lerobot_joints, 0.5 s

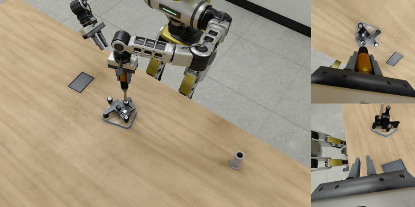R joints 89 80 -88 122 -59 66 -54, 351 -204 175, 1 62 -78, 100 -1 0, 18. L joints 102 16 -88 79 -80 97 -96, 479 37 226, 0 0 -100, 35 -94 0, 33. Torso joints 339. Base. Camera 1108 647 1228, -49 -34 -80, -60 80 2
{"right_j1.pos": 88.7, "right_j2.pos": 79.9, "right_j3.pos": -87.5, "right_j4.pos": 122.0, "right_j5.pos": -59.0, "right_j6.pos": 66.1, "right_j7.pos": -54.0, "right_grip.pos": 16, "left_j1.pos": 101.9, "left_j2.pos": 16.0, "left_j3.pos": -87.7, "left_j4.pos": 78.8, "left_j5.pos": -79.6, "left_j6.pos": 97.5, "left_j7.pos": -96.0, "left_grip.pos": 30, "t1.pos": 338.8, "forward.pos": 0.0, "left.pos": 0.0, "turn_left.pos": 0.0}

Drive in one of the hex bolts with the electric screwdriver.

{"right_j1.pos": 88.6, "right_j2.pos": 80.0, "right_j3.pos": -87.5, "right_j4.pos": 122.0, "right_j5.pos": -58.9, "right_j6.pos": 65.9, "right_j7.pos": -54.3, "right_grip.pos": 16, "left_j1.pos": 101.5, "left_j2.pos": 16.2, "left_j3.pos": -87.9, "left_j4.pos": 79.2, "left_j5.pos": -80.0, "left_j6.pos": 97.1, "left_j7.pos": -95.9, "left_grip.pos": 21, "t1.pos": 338.8, "forward.pos": 0.0, "left.pos": -0.1, "turn_left.pos": 0.0}
